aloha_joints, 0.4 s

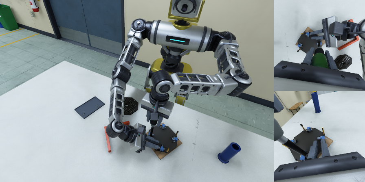R joints 57 5 -49 35 -78 80 -94, 527 27 41, -22 83 -51, 97 26 -1, 13. L joints 84 8 -79 73 -99 97 54, 493 -6 162, 1 -1 -100, -17 -99 0, 36. Torso joints 365. Base. Camera 856 24 658, -70 -21 -68, -32 95 4
[1.474, 0.137, -1.381, 1.272, -1.722, 1.699, 0.939, 0.33, 0.986, 0.094, -0.850, 0.619, -1.355, 1.403, -1.642, 0.12, 0.365, 0.000, 0.000, 0.000]

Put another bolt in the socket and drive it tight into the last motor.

[1.471, 0.142, -1.382, 1.280, -1.724, 1.696, 0.943, 0.24, 0.986, 0.095, -0.850, 0.621, -1.355, 1.403, -1.641, 0.12, 0.365, 0.000, 0.000, 0.000]
